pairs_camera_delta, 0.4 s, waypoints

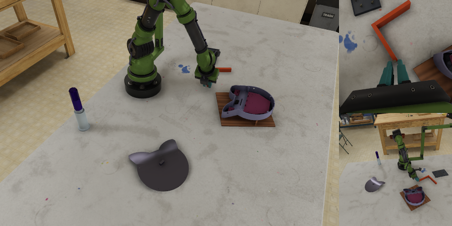R 175 -135 1251, 16 34 93, 92 28 -26, 15. Camera 811, 1 -71 -70

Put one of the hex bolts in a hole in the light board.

position x=+1 y=-9 z=-4 rotation rx=-26.3 ry=-7.9 rz=+7.5
